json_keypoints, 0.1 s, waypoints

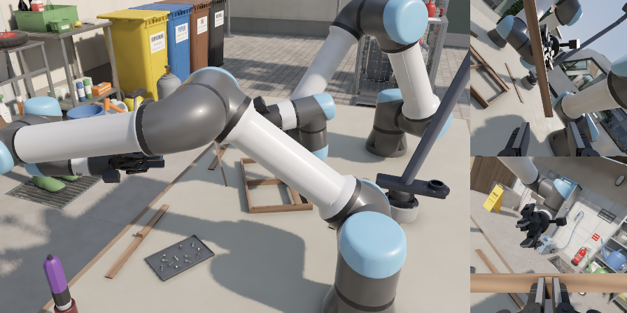R 467 171 1022, 84 52 -17, 52 -68 51, 7. L 591 323 988, -89 -45 -5, -32 54 78, 40. Camera 72 1046 1454, 34 -82 -47, -93 -38 -2
{"right": {"points": [366.6, 109.2, 1042.7, 460.4, 180.2, 1015.3, 474.4, 161.8, 1029.0]}, "left": {"points": [697.9, 377.6, 994.4, 581.5, 339.5, 1011.5, 600.9, 306.9, 964.5]}}

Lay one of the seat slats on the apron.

{"right": {"points": [354.5, 91.8, 1046.5, 448.7, 153.2, 1003.4, 459.8, 139.3, 1012.5]}, "left": {"points": [705.3, 372.2, 998.3, 584.7, 344.6, 1000.0, 607.4, 309.0, 956.8]}}
